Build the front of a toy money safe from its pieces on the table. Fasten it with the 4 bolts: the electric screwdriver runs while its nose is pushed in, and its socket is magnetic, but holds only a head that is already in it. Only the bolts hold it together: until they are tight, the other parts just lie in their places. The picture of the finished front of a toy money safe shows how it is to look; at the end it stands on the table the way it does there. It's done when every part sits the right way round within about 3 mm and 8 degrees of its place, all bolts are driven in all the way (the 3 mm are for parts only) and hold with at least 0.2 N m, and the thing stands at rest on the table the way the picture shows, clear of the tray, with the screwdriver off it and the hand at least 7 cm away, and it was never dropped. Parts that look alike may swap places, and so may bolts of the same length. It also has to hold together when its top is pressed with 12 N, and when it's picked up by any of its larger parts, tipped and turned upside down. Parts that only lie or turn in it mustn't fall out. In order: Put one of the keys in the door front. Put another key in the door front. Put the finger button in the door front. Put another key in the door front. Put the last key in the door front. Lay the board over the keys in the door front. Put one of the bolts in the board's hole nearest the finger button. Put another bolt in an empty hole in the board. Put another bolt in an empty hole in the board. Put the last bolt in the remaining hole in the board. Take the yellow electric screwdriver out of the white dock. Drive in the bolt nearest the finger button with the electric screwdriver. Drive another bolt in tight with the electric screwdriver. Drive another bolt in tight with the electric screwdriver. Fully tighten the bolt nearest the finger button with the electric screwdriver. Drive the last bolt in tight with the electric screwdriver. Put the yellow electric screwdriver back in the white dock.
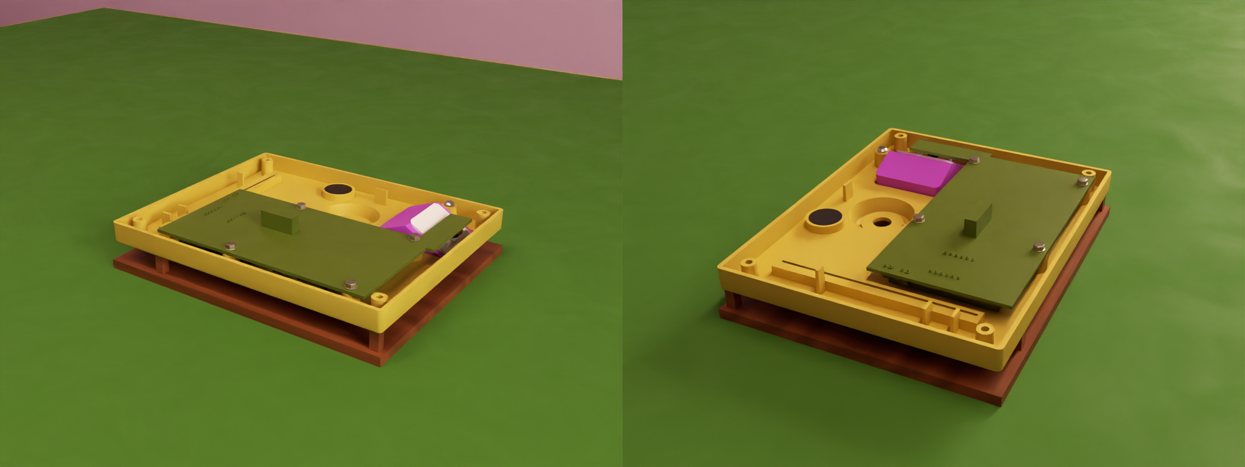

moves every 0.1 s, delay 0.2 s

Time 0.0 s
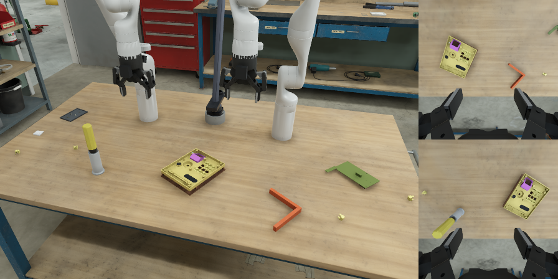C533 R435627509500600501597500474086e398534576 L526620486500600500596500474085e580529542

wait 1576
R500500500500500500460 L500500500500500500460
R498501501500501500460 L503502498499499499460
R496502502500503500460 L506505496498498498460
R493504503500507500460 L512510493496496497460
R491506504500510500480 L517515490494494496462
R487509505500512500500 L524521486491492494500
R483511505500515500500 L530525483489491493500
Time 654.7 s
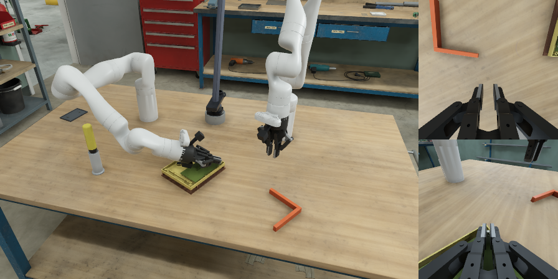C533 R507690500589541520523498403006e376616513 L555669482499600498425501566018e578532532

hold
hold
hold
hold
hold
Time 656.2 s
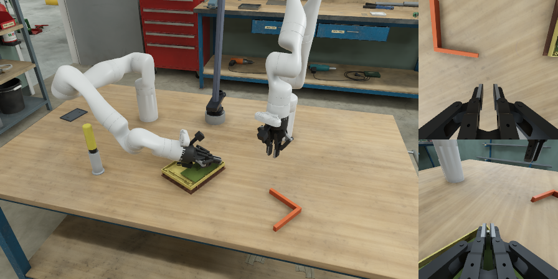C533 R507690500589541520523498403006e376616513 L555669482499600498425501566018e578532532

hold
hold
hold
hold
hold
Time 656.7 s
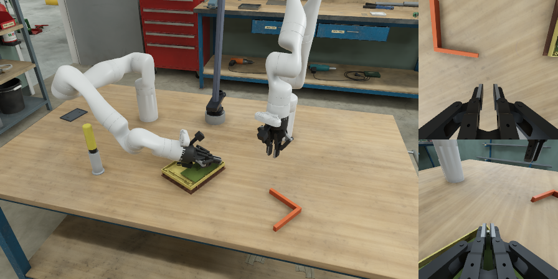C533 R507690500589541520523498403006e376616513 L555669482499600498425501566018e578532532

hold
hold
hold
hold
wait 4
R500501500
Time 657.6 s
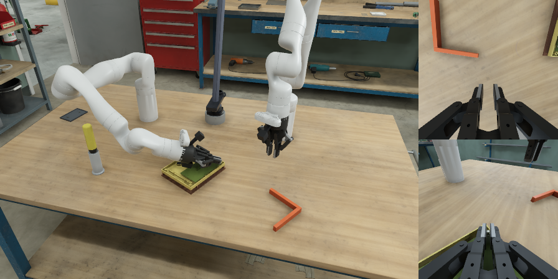C533 R507690500589541520523498403006e376616513 L555669482499600498425501566018e578532532

hold
R500502500
hold
R500503500
hold
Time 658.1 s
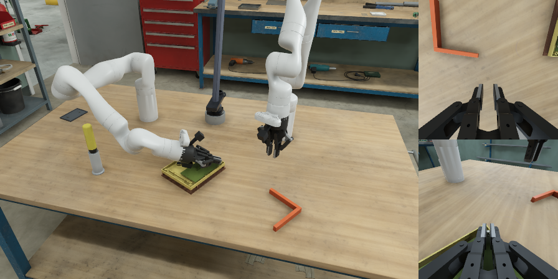C533 R507690500589541520523497403006e375616513 L555669482499600498425501566018e578532532

hold
hold
hold
hold
Re496507501
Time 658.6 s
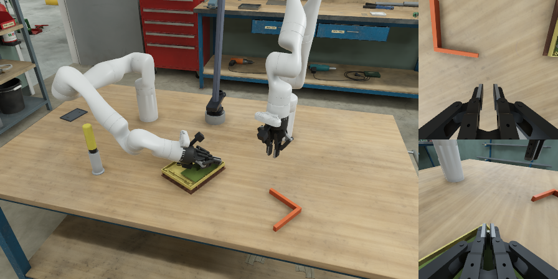C533 R507691500589541520523498403006e376616513 L555669482499600498425501566018e578532532

hold
hold
hold
hold
hold
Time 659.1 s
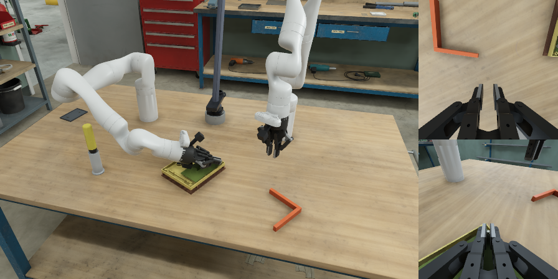C533 R507691500589541520523498403006e374618513 L555669482499600498425501566018e578532532

hold
hold
hold
hold
hold
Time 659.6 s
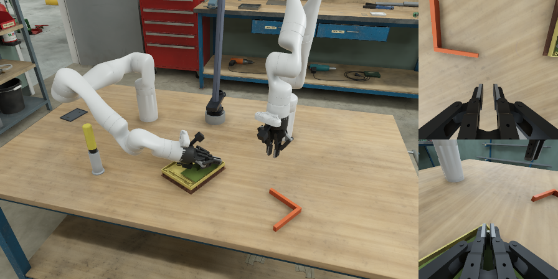C533 R507691500589541520523498403006e374618513 L555669482499600498425501566018e578532532

hold
hold
hold
hold
hold
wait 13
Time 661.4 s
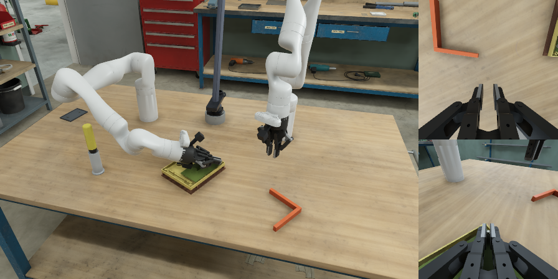C533 R507691500589541520523498403006e374618513 L555669482499600498425501566018e578532532

hold
hold
hold
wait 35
Re496507501
hold
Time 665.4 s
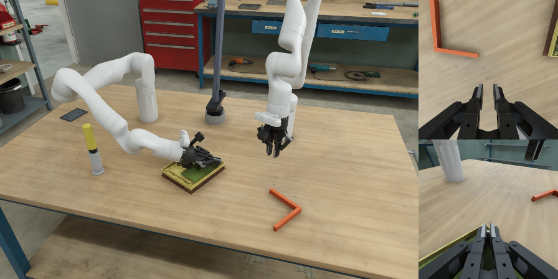C533 R507691500589541520523498403006e374618513 L555669482499600498425501566018e578532532

hold
R500500500
hold
hold
hold
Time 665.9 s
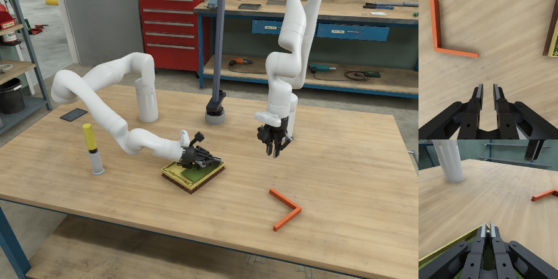C533 R507691500589541520523498403006e373620513 L555669482499600498425501566018e578532532

hold
hold
hold
hold
hold
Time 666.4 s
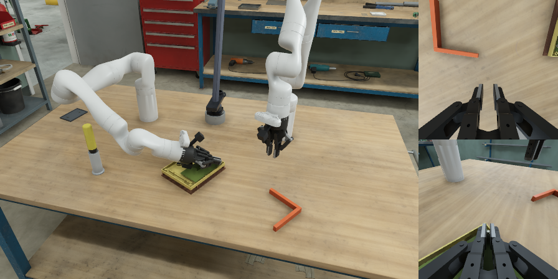C533 R507691500589541520523498403006e373620513 L555669482499600498425501566018e578532532

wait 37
R500500500500500500515
R500500500500500500509
hold
hold
hold
hold
hold
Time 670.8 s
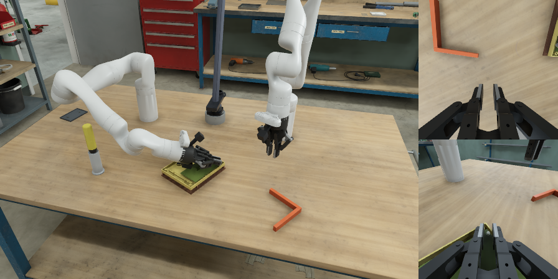C533 R507691500589541520523498403016e373620513 L555669482499600498425501566018e578532532

hold
hold
hold
hold
hold
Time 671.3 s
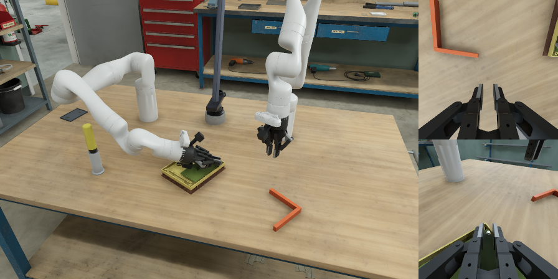C533 R507691500589541520523498403015e373620513 L555669482499600498425501566018e578532532

hold
hold
hold
hold
hold
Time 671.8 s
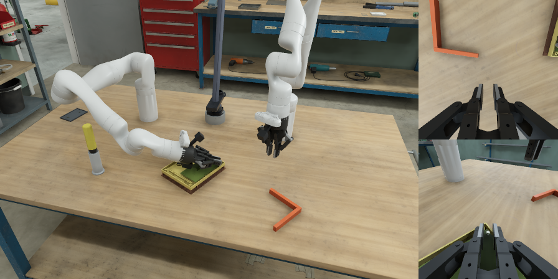C533 R507691500589541520523498403015e373620513 L555669482499600498425501566018e578532532

hold
hold
hold
hold
hold
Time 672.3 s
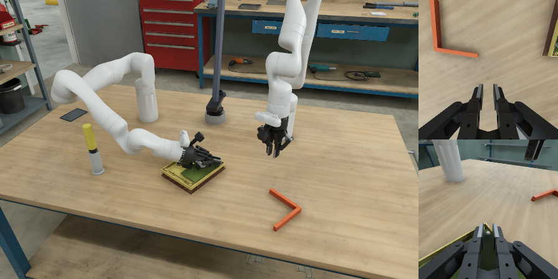C533 R507691500589541520523498403015e373620513 L555669482499600498425501566018e578532532

hold
hold
hold
hold
hold
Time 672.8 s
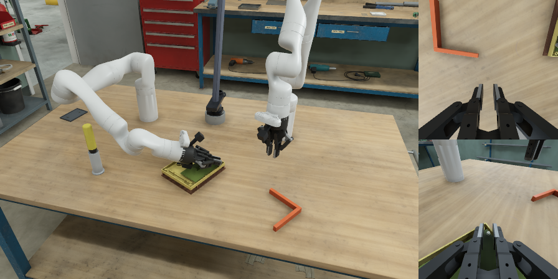C533 R507691500589541520523498403015e373620513 L555669482499600498425501566018e578532532

hold
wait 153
R500497500
R500494500
R499489501
R497486502502501501500
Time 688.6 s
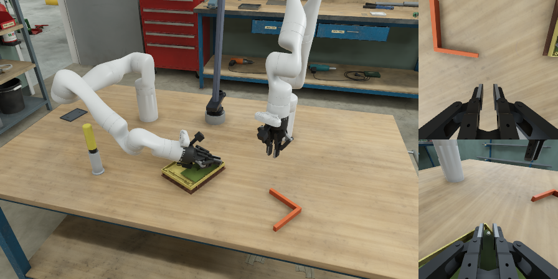C533 R507690500589541520523498403015e373620513 L555669482499600498425501566018e578532532

R490484505504503503500
R482484509507504506500
R472489514511506508500
R464493519515509510496
R456499524518512512500
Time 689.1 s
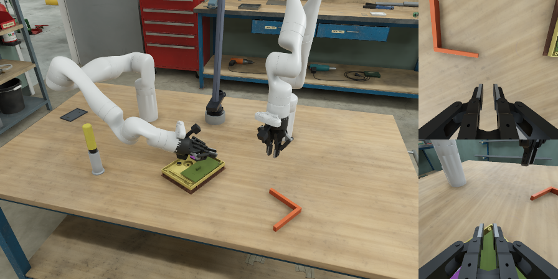C533 R502682503588545519518507402015e371609517 L555669482499600498425501566018e578532532

R453500527518512513500
R453502528519513514507
R454502527518514514500
R454501528518514514500
R452500528518515513500
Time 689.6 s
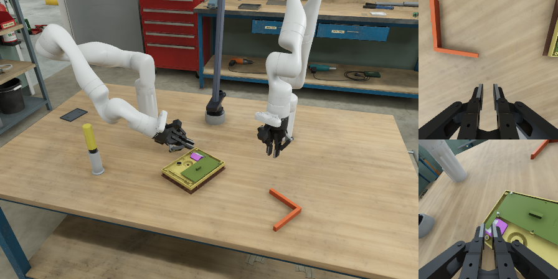C533 R478682516580558516490539409011e364585531 L555669482499600498425501566018e578532532

R452500528517515513500e509457534
R452501528516516513500
R453501528516517513500
R453501527516517513500
R454501526515517513500
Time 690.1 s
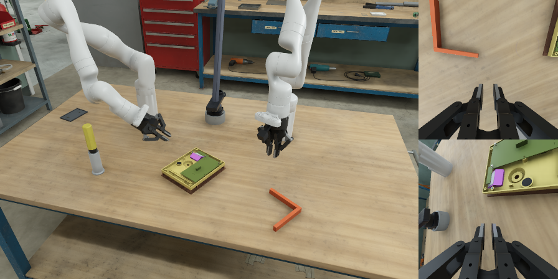C533 R453683531569571514454559433012e366563550 L555669482499600498425501566018e578532532

R454501525514518513500
R455500526514519513500
R454499528514519513500
R453500528513519513500
R451500526512520512500
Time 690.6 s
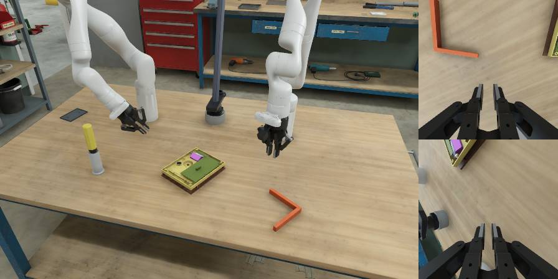C533 R428683545557581513424558471012e374548566 L555669482499600498425501566018e578532532

R451500526511520512500
R451501526511521512500
R452502525511521512500
R452502524510521512500
R452502524509522512500
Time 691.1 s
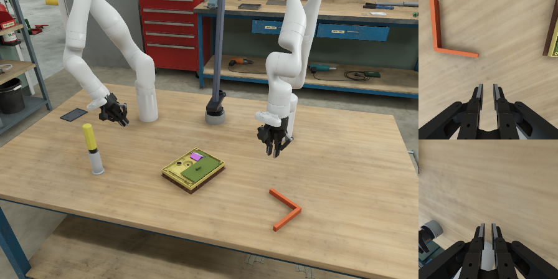C533 R403683559544589511411542516012e382539577 L555669482499600498425501566018e578532532

R451502525509523512500
R451502526508523511500
R452502527507523511500
R452502526506523511500
R451502525506523511500
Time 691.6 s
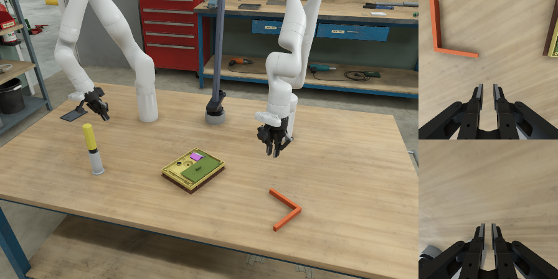C533 R377684573530595509421520558012e384537582 L555669482499600498425501566018e578532532

R450501526505524510500
R450499527504524510500
R450499527504524510500
R452502527503524510500
R454506527502524509500
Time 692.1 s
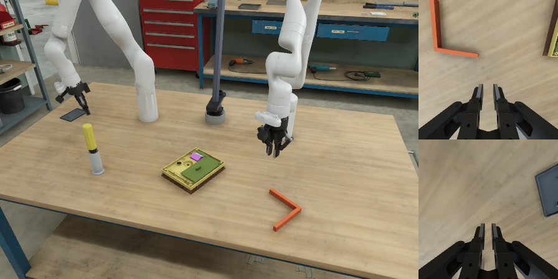C533 R354685586518598507449503586012e380538585 L555669482499600498425501566018e578532532

R455511526501524509500
R459515524500522508500
R464518522499519507500
R473519517499515506500
R482518511500510504500
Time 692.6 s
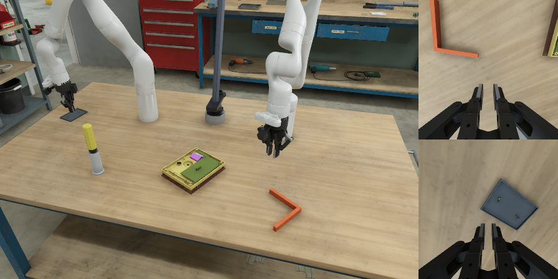C533 R327690601504600505495495600012e369543587 L555669482499600498425501566018e578532532

R491514505500505502500
R496510501
R499505499
hold
hold
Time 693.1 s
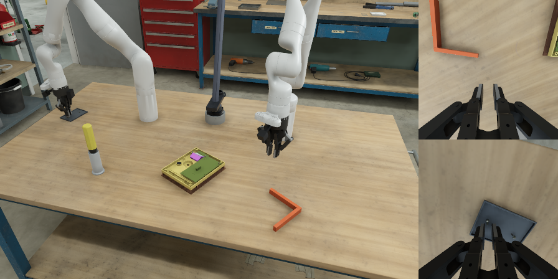C533 R321697606500600504508496600012e359549589 L555669482499600498425501566018e578532532

hold
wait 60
R500501500
R500503500500501500500
R500505501
R500506501
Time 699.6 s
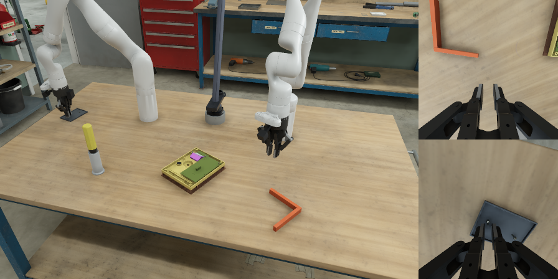C533 R321697605500600504508496600012e359550589 L555669482499600498425501566018e578532532

R500506501
R500504500500500501488
hold
hold
hold
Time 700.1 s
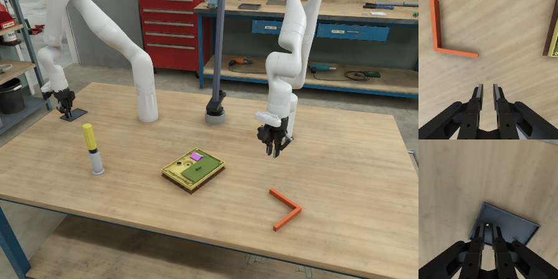C533 R321700606500600504509496600012e357551590 L555669482499600498425501566018e578532532

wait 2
R501500500
R502500502
R503500505
R502500505
R501501502500500500514
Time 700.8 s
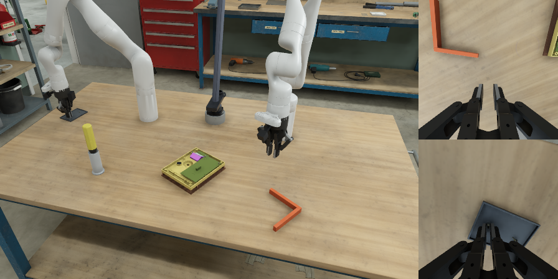C533 R321700606499600504509496600006e358551590 L555669482499600498425501566018e578532532

R500501501500500500507
hold
hold
hold
R498500500
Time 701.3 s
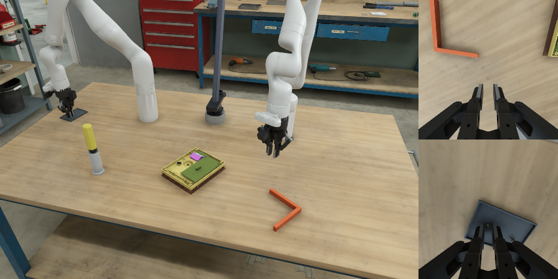C533 R321700608499600504509496600014e358550591 L555669482499600498425501566018e578532532

R496500500
R493500500
R493500501
R492500501
R494500501
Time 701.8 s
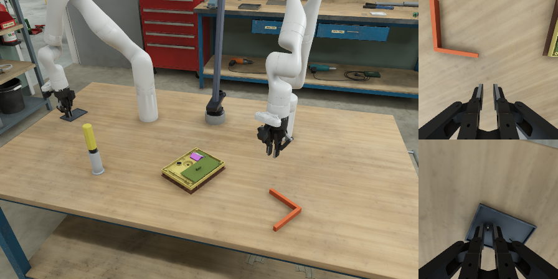C533 R319700608499600504509496600013e357551591 L555669482499600498425501566018e578532532

R496500500
hold
hold
hold
hold
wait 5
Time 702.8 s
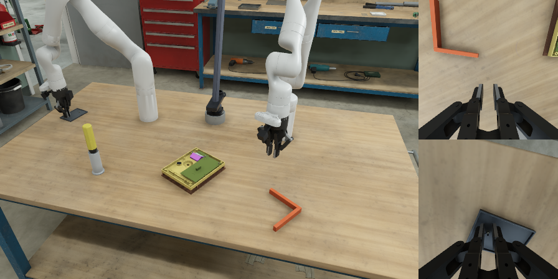C533 R317700608499600504509496600014e356552591 L555669482499600498425501566018e578532532

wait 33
R500501500
R500501501500501500500
R500501501500501500487
hold
hold
hold
hold
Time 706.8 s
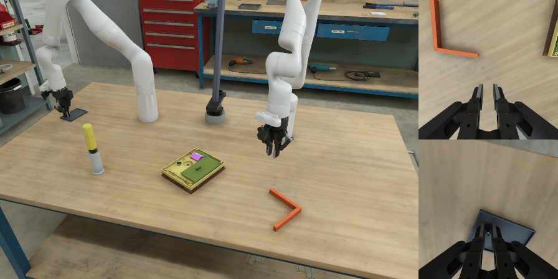C533 R317700608499600504510496599007e356552591 L555669482499600498425501566018e578532532

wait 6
Re499500505
hold
hold
hold
hold
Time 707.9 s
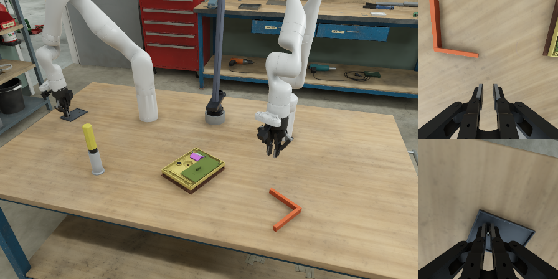C533 R317700608499600504510496599006e356552592 L555669482499600498425501566018e578532532

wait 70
R500500499
R500497499
R502492498500499499500
R504485496500497499500
R510480492499494498500
R519477486498490496500
R528477481498485493500
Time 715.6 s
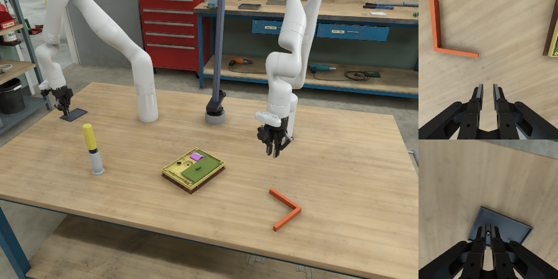C533 R318696607500600504508496600006e359550592 L555669482499600498425501566018e578532532

R535480475497481491500
R540484471495479491500
R544490469494477491500
R546494469493477491500
R547498469492477490500
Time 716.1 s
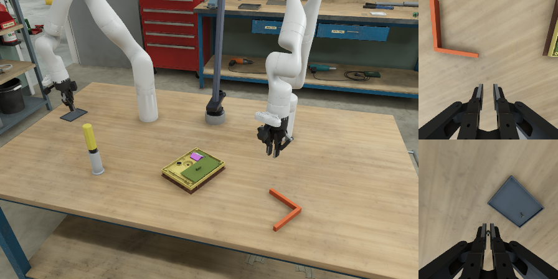C533 R334685596511599500479502598006e371541592 L555669482499600498425501566018e578532532

R547499468491477491500
R547499469491478491500
R545498469490478492500
R544497469488478491500
R543497469487479491500
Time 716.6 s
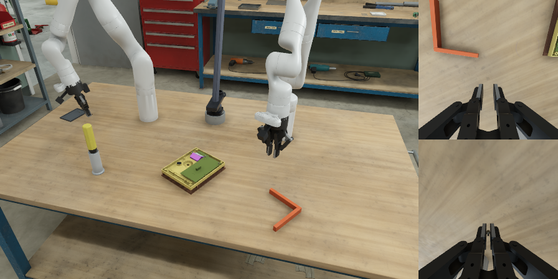C533 R359684579528596495442521579006e376539593 L555669482499600498425501566018e578532532

R543498470486480492500
R544499469486480492500
R545499468485480492500
R545500468484480493500
R545502469483481493500
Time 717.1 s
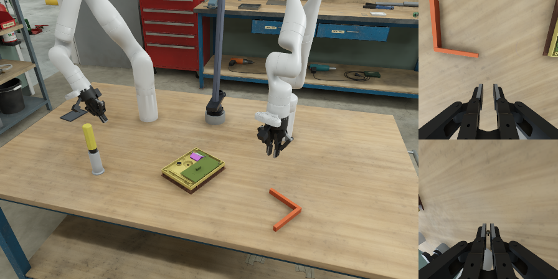C533 R383682562545589488422545543006e374540593 L555669482499600498425501566018e578532532

R544502469483482493500
R544502469482483493500
R545501468481483493500
R547500469481484493500
R547499470480485494500
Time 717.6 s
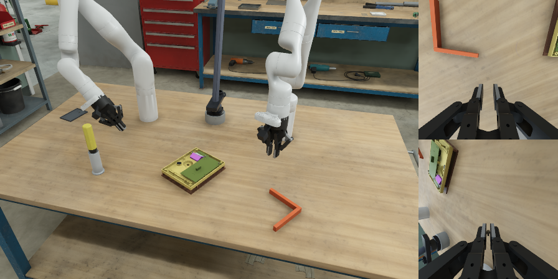C533 R407682546560578483421561497006e363547589 L555669482499600498425501566018e578532532

R546499471479486494500
R544499471479486494500
R544500471479487494500
R543500469478487494500
R542499466477488494500
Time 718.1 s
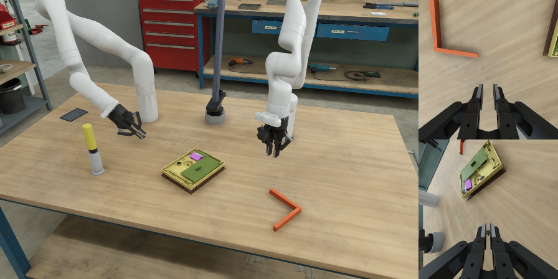C533 R432682530574563478435559453006e344566582 L555669482499600498425501566018e578532532

R542498464477489495500
R544497465477490495500
R544497466476491495500
R544498468476492495500
R541500470477493495500
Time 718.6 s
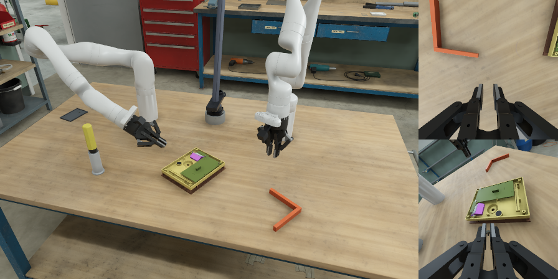C533 R455681513585546474455538419006e330600566 L555669482499600498425501566018e578532532

R537504472479494495500
R529509477483496496500
R521514485488497498500
R513516492493499499500
R506517497
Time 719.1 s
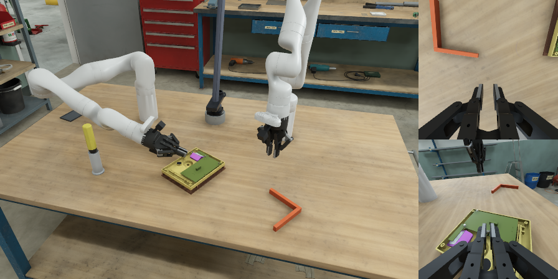C533 R476681499592528472469505405006e333635550 L555669482499600498425501566018e578532532

R501514499
R499508500500500500500
R499504500
hold
hold
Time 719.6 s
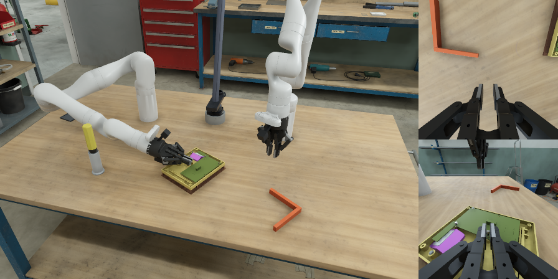C533 R479688497592525471470499405006e335647549 L555669482499600498425501566018e578532532

hold
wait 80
R501500500
hold
R501500500
R501501499
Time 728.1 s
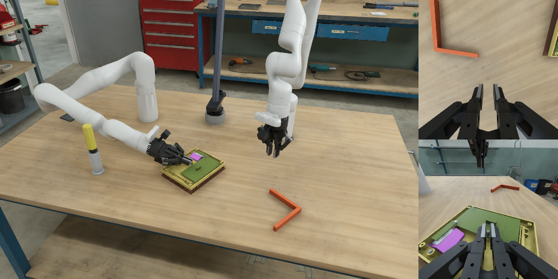C533 R479689497592525471470499405006e335647549 L555669482499600498425501566018e578532532

R501502499
R500503500
R500503500
R500503500
hold
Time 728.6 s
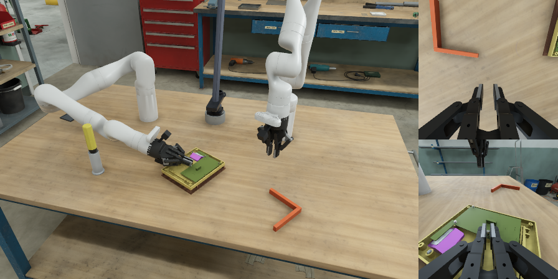C533 R480690497592525471470499404006e335648548 L555669482499600498425501566018e578532532

hold
R500500500
hold
hold
hold
hold
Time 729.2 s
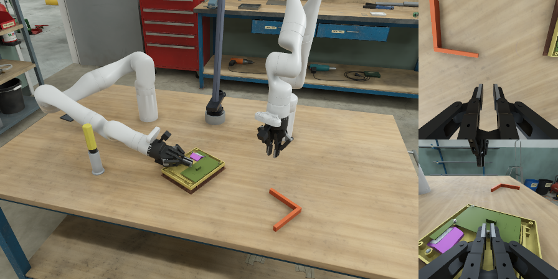C533 R480690497592525471470499405006e335648548 L555669482499600498425501566018e578532532

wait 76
R500501500
hold
R499502500
hold
hold
R500500500
hold
hold
